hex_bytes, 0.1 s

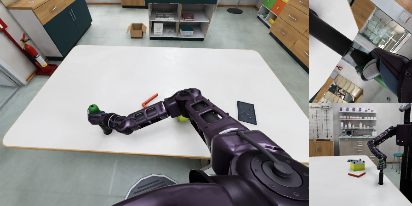R -281 502 324, -47 18 87, -88 3 -48, 0, tips 13 36 100, 18 41 105, 4 32 102, -10 38 102, -24 41 91. Base. Head -18 54. Camera 1416, 0 81 59, 100 0 0

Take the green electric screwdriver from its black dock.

7668077EB800800800FFF80080080080081D80F800800800800800800800800800800800800800800
